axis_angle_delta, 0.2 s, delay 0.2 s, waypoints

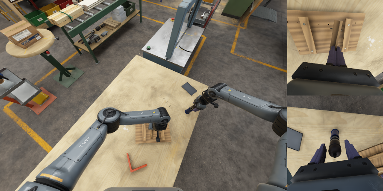R 491 -433 163, 1 -1 -100, -96 26 -1, 60. L 324 -69 114, 2 15 -99, 13 98 15, 4. Base. Head 0 64. Camera 222 0 931, 44 0 -90, 0 -100 0

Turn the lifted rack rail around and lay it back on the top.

right position: -0.4 2.4 6.1; rotation: 0.47 0.76 -0.45 4.9; gripper: 4.4
left position: 0.8 2.3 2.9; rotation: -0.09 -0.05 -0.99 24.5; gripper: 0.0
base: 0.0 0.0 0.0
head: 0.1 0.0
